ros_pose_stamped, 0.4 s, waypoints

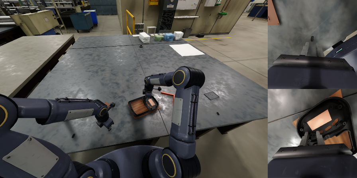R 533 -211 28, 0 0 -100, -98 20 0, 28. L 318 124 74, 0 0 -100, -73 -68 0, 24. Base. Head -9 46. Camera 52 -13 685, 68 -11 -72, -16 -99 0
right_pose: {position: {x: 0.5330, y: -0.2111, z: 0.0285}, orientation: {x: -0.634, y: 0.773, z: 0.001, w: 0.002}}
right_gripper: {position: 0.0277}
left_pose: {position: {x: 0.3178, y: 0.1239, z: 0.0739}, orientation: {x: 0.918, y: -0.397, z: -0.001, w: 0.001}}
left_gripper: {position: 0.0241}
base: {forward: 0.0000, left: 0.0000, turn_left: 0.000}
head: {pan: -0.159, tilt: 0.803}

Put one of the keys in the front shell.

right_pose: {position: {x: 0.5330, y: -0.2106, z: 0.0251}, orientation: {x: -0.634, y: 0.773, z: 0.001, w: 0.003}}
right_gripper: {position: 0.0228}
left_pose: {position: {x: 0.3177, y: 0.1238, z: 0.0739}, orientation: {x: 0.918, y: -0.397, z: -0.001, w: 0.001}}
